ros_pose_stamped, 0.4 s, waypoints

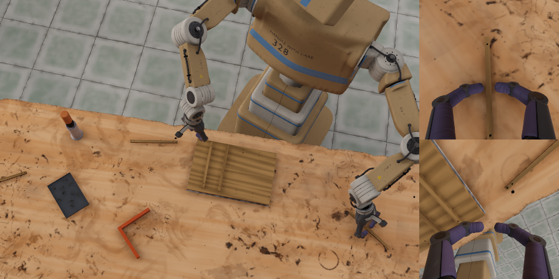R 475 -192 65, -3 1 -100, -24 -97 0, 16, tips 0 -17 130, 0 16 130. L 437 540 1, 12 49 -87, 97 -23 0, 17, tips 0 17 130, 0 -17 130. Base. Camera 1048 187 1742, -32 -18 -93, -53 85 2
right_pose: {position: {x: 0.4746, y: -0.1922, z: 0.0647}, orientation: {x: -0.992, y: 0.122, z: 0.015, w: 0.003}}
right_gripper: {position: 0.0165}
right_thumb: {thumb_x: 0.0000, thumb_y: -0.0168, thumb_z: 0.1299}
right_index: {index_x: 0.0000, index_y: 0.0163, index_z: 0.1300}
left_pose: {position: {x: 0.4372, y: 0.5400, z: 0.0009}, orientation: {x: -0.758, y: -0.598, z: -0.204, w: 0.159}}
left_gripper: {position: 0.0175}
left_thumb: {thumb_x: 0.0000, thumb_y: 0.0173, thumb_z: 0.1301}
left_index: {index_x: 0.0000, index_y: -0.0168, index_z: 0.1304}
base: {forward: 0.0000, left: 0.0000, turn_left: 0.000}

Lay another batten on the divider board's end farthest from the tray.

right_pose: {position: {x: 0.4746, y: -0.1922, z: 0.0648}, orientation: {x: -0.992, y: 0.122, z: 0.015, w: 0.003}}
right_gripper: {position: 0.0167}
right_thumb: {thumb_x: 0.0000, thumb_y: -0.0167, thumb_z: 0.1300}
right_index: {index_x: 0.0000, index_y: 0.0164, index_z: 0.1300}
left_pose: {position: {x: 0.4368, y: 0.5403, z: 0.0000}, orientation: {x: -0.758, y: -0.598, z: -0.204, w: 0.159}}
left_gripper: {position: 0.0112}
left_thumb: {thumb_x: 0.0000, thumb_y: 0.0146, thumb_z: 0.1282}
left_index: {index_x: 0.0000, index_y: -0.0118, index_z: 0.1279}
